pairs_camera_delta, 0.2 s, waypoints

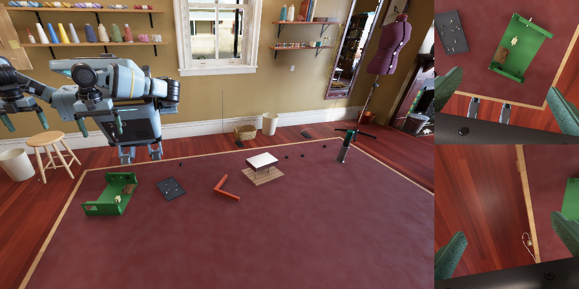R -782 -72 811, 0 86 51, 97 -11 20, 110. L -432 -47 739, 0 86 51, -97 12 -20, 110. Base. Camera 688, 0 -86 -51

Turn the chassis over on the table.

R: position x=+0 y=+0 z=+0 | L: position x=+0 y=+0 z=+0 | base forward=+0 left=-8 turn_left=+0.0
